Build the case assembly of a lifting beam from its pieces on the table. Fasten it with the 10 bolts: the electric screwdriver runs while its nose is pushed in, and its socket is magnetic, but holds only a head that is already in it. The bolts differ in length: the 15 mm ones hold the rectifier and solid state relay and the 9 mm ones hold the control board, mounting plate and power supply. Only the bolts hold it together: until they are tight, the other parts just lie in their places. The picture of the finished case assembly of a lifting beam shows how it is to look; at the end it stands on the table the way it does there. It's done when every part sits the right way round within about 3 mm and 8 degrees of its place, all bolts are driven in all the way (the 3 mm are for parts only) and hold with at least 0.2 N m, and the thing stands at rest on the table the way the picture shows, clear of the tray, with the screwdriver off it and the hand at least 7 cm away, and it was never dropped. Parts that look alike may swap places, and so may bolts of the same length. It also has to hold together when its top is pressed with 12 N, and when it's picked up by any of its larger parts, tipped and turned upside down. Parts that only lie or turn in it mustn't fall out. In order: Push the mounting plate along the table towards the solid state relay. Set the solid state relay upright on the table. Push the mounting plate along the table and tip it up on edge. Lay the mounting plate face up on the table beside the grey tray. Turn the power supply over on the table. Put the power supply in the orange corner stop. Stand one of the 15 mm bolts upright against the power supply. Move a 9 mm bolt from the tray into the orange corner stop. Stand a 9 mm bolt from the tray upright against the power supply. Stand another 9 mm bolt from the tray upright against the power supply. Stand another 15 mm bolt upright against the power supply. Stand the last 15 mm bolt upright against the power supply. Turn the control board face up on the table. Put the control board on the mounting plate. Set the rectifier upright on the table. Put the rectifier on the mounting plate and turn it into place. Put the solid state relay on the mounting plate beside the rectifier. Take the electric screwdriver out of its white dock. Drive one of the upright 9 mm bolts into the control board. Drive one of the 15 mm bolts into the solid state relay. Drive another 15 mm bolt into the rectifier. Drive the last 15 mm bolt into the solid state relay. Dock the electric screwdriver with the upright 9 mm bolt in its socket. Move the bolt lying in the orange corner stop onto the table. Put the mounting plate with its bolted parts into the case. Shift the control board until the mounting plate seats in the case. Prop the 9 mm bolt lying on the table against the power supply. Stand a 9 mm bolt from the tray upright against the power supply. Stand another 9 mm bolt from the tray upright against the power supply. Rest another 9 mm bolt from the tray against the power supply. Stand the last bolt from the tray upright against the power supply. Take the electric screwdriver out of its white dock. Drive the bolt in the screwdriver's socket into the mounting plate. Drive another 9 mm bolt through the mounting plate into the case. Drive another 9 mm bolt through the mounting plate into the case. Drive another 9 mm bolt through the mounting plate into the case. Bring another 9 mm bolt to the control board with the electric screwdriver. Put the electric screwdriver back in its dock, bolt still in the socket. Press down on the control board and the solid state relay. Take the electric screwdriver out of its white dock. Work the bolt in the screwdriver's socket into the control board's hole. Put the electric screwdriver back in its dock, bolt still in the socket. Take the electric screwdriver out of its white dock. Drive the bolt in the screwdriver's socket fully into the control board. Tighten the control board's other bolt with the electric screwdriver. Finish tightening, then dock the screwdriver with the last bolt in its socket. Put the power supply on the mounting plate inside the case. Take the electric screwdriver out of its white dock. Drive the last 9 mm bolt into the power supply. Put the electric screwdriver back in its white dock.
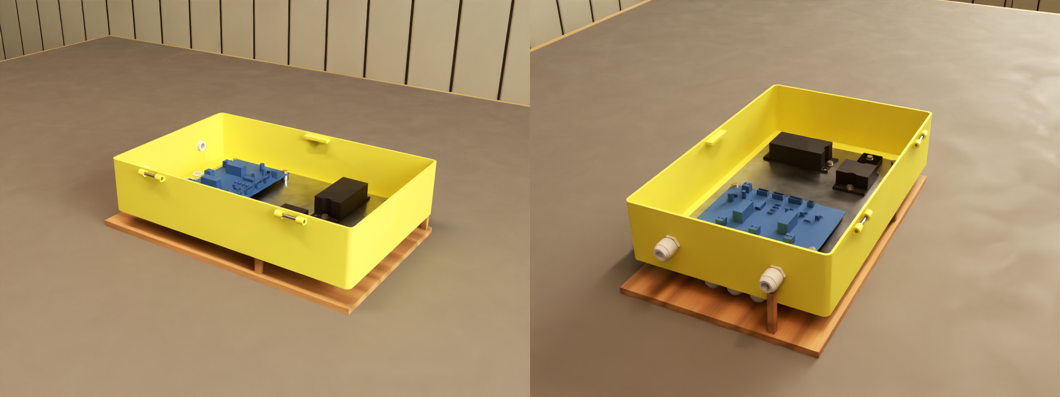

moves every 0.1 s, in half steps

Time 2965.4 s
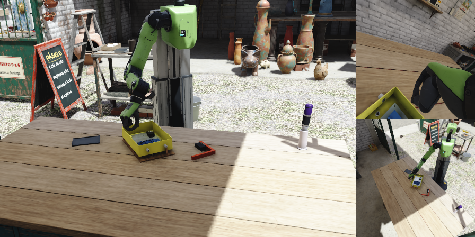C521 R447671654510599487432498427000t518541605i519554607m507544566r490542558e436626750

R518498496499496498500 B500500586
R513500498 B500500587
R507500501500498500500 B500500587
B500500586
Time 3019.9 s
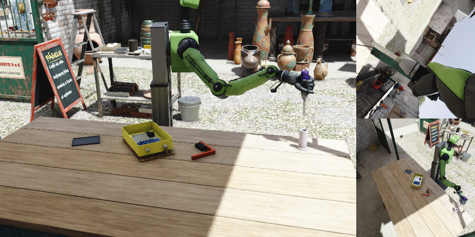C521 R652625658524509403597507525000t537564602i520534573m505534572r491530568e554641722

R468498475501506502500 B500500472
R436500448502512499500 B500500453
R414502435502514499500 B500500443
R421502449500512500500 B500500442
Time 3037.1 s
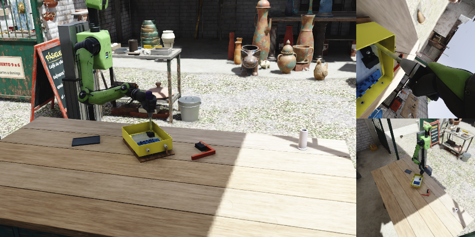C521 R461658696520514403597514522000t536565603i520534573m505534572r491530567e363660764

hold
R498506496
hold
hold
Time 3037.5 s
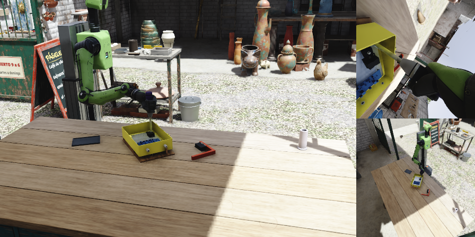C521 R461658696520515403597514522000t536565603i520534573m505534572r491530567e363660764

hold
R500506496
Rt497510494r500510481
hold
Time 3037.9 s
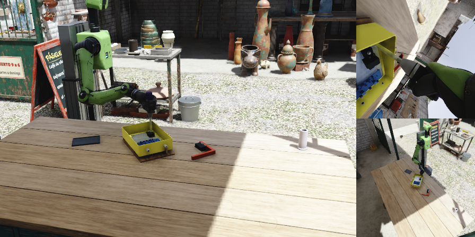C521 R461658696520515403596514522000t536565603i520534573m505534572r491530567e363660764

R499506494
Ri501511483
hold
hold
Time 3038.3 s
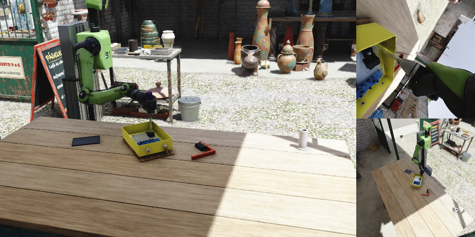C521 R461658696520515403596514522000t536565603i519535573m505534572r491530567e363660764

hold
Rt498510493
R499506494
Rm501508483
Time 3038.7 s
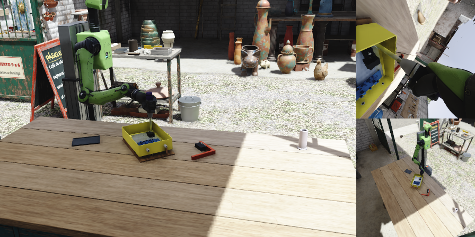C521 R461658696520515403596514522000t536565602i519535573m505534572r491530567e363660764

hold
R499504494500498500500i502511482
Rm500508483
hold
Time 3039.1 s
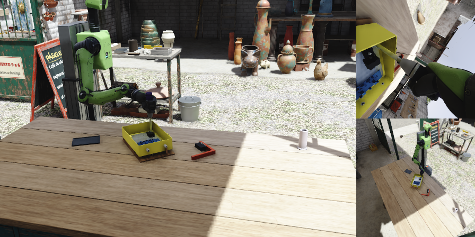C521 R461658696521514403596514523000t537565602i519535573m506534572r491530567e363660764

hold
hold
R499504494
hold
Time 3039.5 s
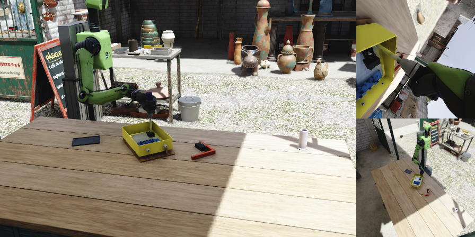C521 R461659696521514403596514523000t537565602i519535573m506534572r491530567e363660764

hold
Rr499510482
R499504494
hold
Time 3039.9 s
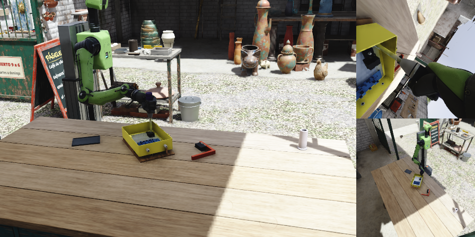C521 R461659696521514403596514523000t537565602i519535573m506534572r491530568e363661764

Rt497509494
hold
hold
hold
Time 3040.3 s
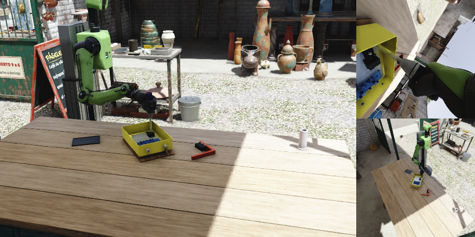C521 R461659696521514403596514523000t536565602i519535573m506534572r491530568e362661764

hold
Rr499510481
Rt497509495
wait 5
R500504496
hold
hold
hold
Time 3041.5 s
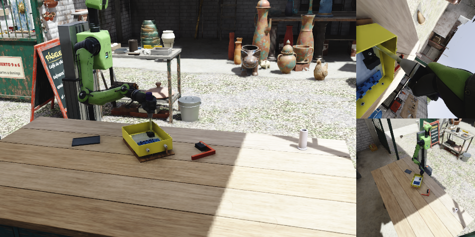C521 R461659696521514403596514523000t536565603i519535573m506534572r491530568e363661764

R499506494
hold
Rr500510481
hold
Rt498509494i502510482
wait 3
R500506496m499508483
hold
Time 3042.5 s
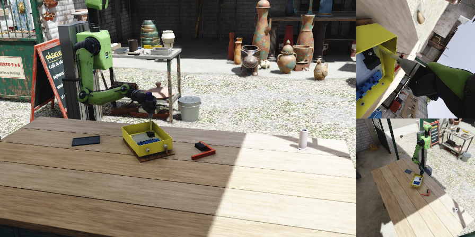C521 R461659696521514403596514523000t537565602i520535573m505534572r491530568e363661764

Rr499510481
R499506494m500508483
hold
hold
hold
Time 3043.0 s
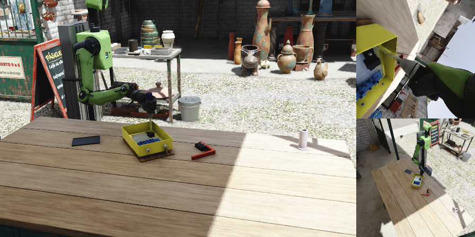C521 R461659696521514403596514523000t537565602i520535573m505534572r491530568e362661764

hold
hold
R499508494
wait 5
Rt497509494m501508483
hold
R499506494
R500502496
R501498497t497509495
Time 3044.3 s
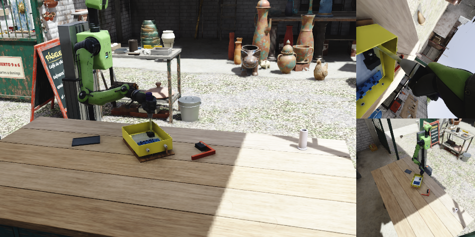C521 R461659697521514403596514523000t536565602i520535573m506534572r491530567e362661764

R500498500m500508483
R500498500
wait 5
Rr500510481
hold
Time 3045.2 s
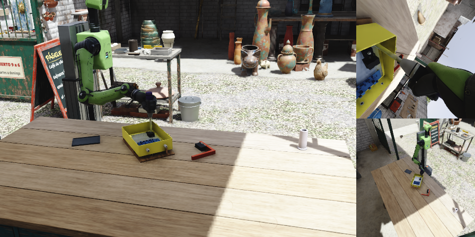C521 R461658696521514403596514523000t536565603i520535573m506534572r491530568e362661764

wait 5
Rr499510481
hold
hold
R501506497
R499508494
R499510494
R500510496
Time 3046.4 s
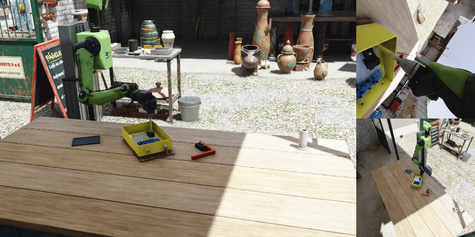C521 R461659696521514403596514523000t536565603i520535573m506534572r491530568e362661764

R499510494t498510494
hold
Rm500508483
hold
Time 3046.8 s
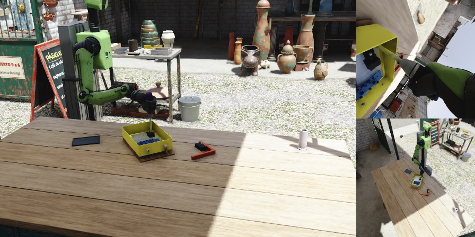C521 R461659697522514403596514523000t537564603i520534573m505534572r491530567e362661764

R498508492
Rt497510493
hold
hold
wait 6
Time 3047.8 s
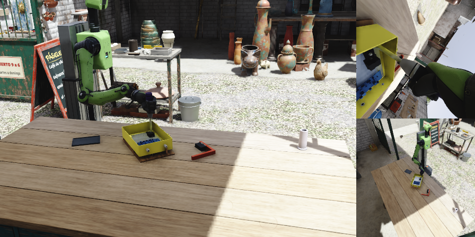C521 R461659697522514403596514523000t537565602i520534573m505534572r491530567e362661764

Ri502510481
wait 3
R500504496
R500500496
R501498497
R500498500
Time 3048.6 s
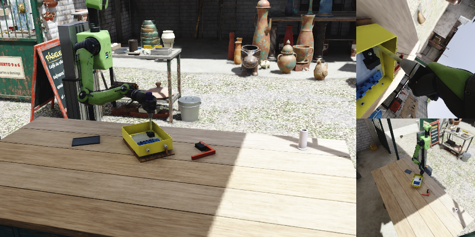C521 R461659697521514403596514523000t537565602i520534573m505534572r491530567e362661764

R500498500
Rt497509495
hold
hold
hold
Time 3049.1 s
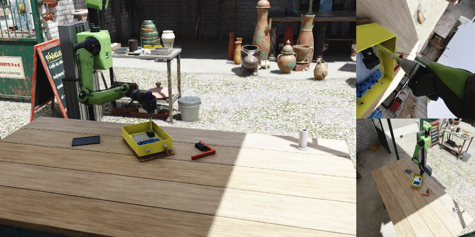C521 R461658697521514403596514523000t536565603i520534573m505534572r491530567e362661764

Rr500510481
hold
hold
hold
hold
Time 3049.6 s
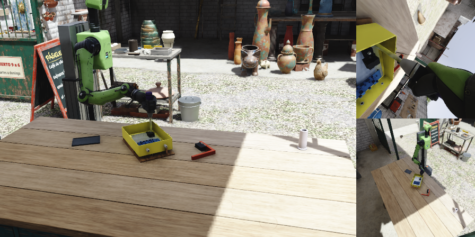C521 R461658696521514403596514523000t536565603i520534573m505534572r491530567e362660764

Rt497510494
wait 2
R501500502r499510481
R501498502
R501494502
R500490500t497510493
R499484503502502499500
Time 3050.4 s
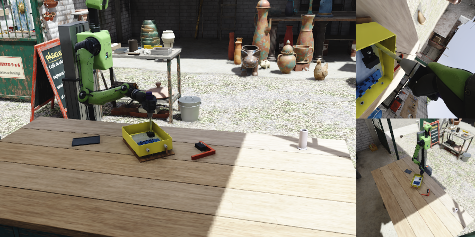C521 R461657696521514403596514523000t537565602i520534572m506534572r491530568e362660764

R498478505
R498486505
Ri502511482
R501500502t498509494
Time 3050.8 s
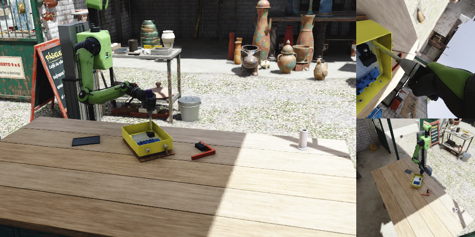C521 R461655696520514403597514522000t536565602i520534573m506534572r491530567e363660763

hold
hold
R500500504503500501500
hold
hold
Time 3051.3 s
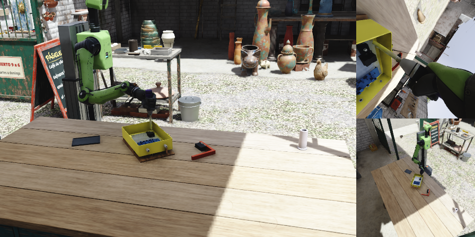C521 R461655696520514403597514521000t537565602i519534573m505534572r491530567e363660763

hold
Ri501511482
hold
hold
Rt497509495
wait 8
Rm499508483
hold
hold
hold
hold
Rm500508483
Ri502511482
hold
hold
hold
hold
hold
Rt497510494
hold
hold
hold
hold
Rm500508483
hold
hold
hold
hold
hold
hold
Rt497510493
hold
hold
hold
hold
hold
hold
hold
Rr499510482
hold
Rt497509494
hold
hold
hold
Rt497509495
hold
hold
hold
hold
hold
R500496504
R500488504
R500478504503502501500
R500470504503504501500
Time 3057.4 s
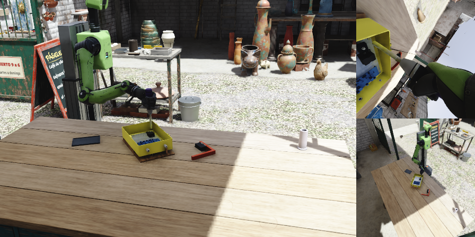C521 R461653696519514403597514520000t536565602i519534573m505534572r491530568e363659763

R497460504503506501500
R497450504501506502500
R497442504500508500500
R497442504502508499500
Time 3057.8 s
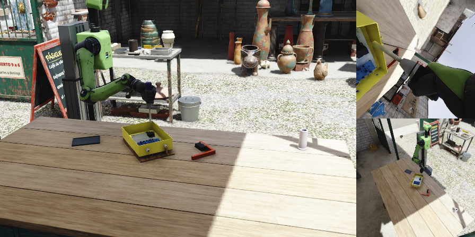C521 R460643696514514402598514516000t536565602i519534573m505534572r491530568e366656761

R497448504502506499500
R499456503503506501500
R499470503
hold
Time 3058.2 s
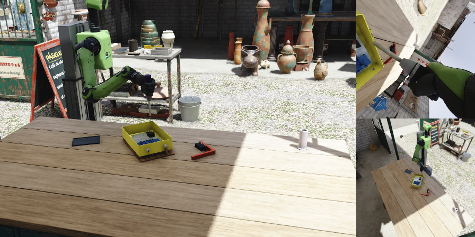C521 R459634696510514401598514512000t536565602i519534573m505534572r491530568e370654759

hold
hold
R502498504
hold
R505498506 B500500505
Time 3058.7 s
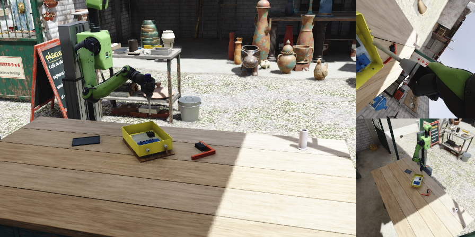C521 R459634696509514401598514511000t536565602i519534573m505534572r491530568e370654759

R518500514502496499500 B500500515
R533500524502492499500 B500500523
R535498528 B500500519
R512498512 B503500508
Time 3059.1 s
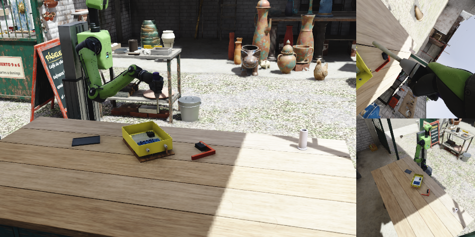C521 R472634705518514403597514520000t536565602i519534573m505534572r491530568e379655763

R480500490501504502500m501508483 B513500500
R467502478502506499500 B528500499
R483504484 B542500499
R502506495501502502500m500508483 B553500499
